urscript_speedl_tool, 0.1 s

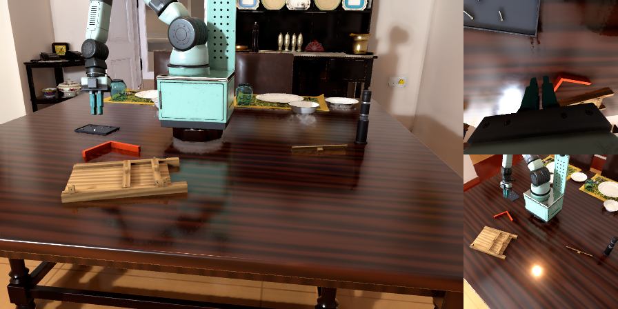R -492 323 1396, 4 94 -33, 100 -4 3, 12. Camera 429, 0 33 94, 100 -1 0

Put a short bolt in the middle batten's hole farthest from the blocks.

speedl(in_tool([0.223, -0.053, -0.050, 0.10, -0.50, 0.10]), a=5)
rq_move(223)
